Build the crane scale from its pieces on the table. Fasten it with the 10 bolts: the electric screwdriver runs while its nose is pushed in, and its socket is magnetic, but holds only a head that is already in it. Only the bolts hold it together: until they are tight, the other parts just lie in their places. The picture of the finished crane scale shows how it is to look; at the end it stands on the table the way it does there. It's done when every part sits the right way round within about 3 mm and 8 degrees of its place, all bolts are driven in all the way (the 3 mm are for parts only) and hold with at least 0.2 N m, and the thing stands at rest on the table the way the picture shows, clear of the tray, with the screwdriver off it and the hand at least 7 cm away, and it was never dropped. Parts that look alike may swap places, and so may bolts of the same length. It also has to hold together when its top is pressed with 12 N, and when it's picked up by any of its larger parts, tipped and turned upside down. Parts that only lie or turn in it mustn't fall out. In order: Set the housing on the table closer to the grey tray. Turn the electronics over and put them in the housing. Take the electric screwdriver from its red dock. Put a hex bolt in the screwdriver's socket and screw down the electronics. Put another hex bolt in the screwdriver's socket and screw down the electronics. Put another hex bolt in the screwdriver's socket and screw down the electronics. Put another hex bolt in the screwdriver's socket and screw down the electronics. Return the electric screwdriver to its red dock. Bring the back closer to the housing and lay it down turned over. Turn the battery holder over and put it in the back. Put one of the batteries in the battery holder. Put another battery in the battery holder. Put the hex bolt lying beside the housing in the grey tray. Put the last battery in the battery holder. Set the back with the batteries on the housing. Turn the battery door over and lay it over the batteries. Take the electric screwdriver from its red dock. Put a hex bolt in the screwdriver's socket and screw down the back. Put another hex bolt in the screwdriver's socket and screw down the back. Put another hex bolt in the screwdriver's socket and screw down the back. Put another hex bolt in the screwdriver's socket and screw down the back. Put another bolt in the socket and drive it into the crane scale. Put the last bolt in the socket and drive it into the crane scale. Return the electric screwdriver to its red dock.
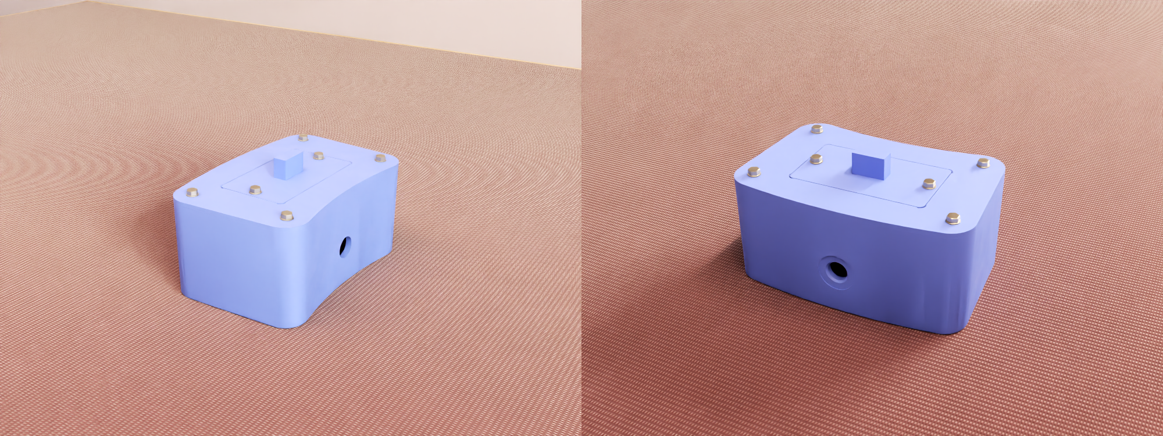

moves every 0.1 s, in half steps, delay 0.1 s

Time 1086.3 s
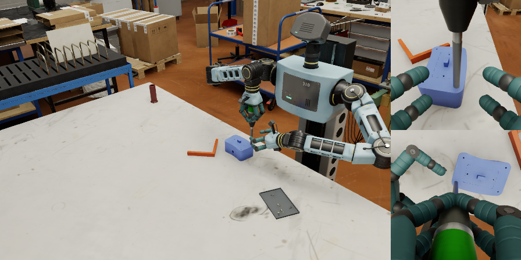C531 R548685578498600498425500566000t520494626i519505626m481512630r481484630e512656640 L553708572438536569574499567054t519535618i519465618m481465618r481535618e658687504

L550494453462484456500
L545496458457476449500
L539498459453470446500
L534498460453468448500
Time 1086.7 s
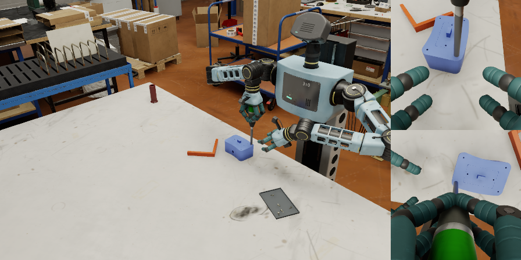C531 R548685578498600498425500566000t520495626i519505626m481512630r481484630e512656640 L562708563445564553568497573054t519535618i519465618m481465618r481535618e662677501

L530494463456470453500
L522492472466476463500
hold
hold
